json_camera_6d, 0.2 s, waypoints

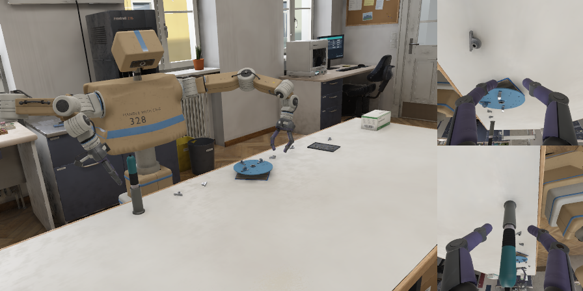R -371 117 1298, 43 79 43, -41 -25 87, 63, tips 0 -41 146, 0 40 147. L 297 15 1724, -21 98 -3, 75 15 -64, 44, tips 0 30 146, 0 -31 146. Base. Camera 643, -7 -95 -31
{"right": {"position": [-0.371, 0.117, 1.298], "rotation": [-0.801, 0.557, -0.219, -0.414, -0.252, 0.875], "gripper": 0.063, "thumb": [0.000, -0.041, 0.146], "index": [0.000, 0.040, 0.147]}, "left": {"position": [0.297, 0.015, 1.724], "rotation": [0.621, 0.156, 0.768, 0.754, 0.147, -0.640], "gripper": 0.044, "thumb": [0.000, 0.030, 0.146], "index": [0.000, -0.031, 0.146]}, "base": [0.000, 0.000, 0.000]}

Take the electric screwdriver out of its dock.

{"right": {"position": [-0.371, 0.117, 1.297], "rotation": [-0.800, 0.559, -0.217, -0.414, -0.252, 0.875], "gripper": 0.064, "thumb": [0.000, -0.041, 0.146], "index": [0.000, 0.040, 0.147]}, "left": {"position": [0.297, 0.015, 1.724], "rotation": [0.621, 0.157, 0.768, 0.754, 0.147, -0.640], "gripper": 0.044, "thumb": [0.000, 0.030, 0.146], "index": [0.000, -0.030, 0.146]}, "base": [0.000, 0.000, 0.000]}
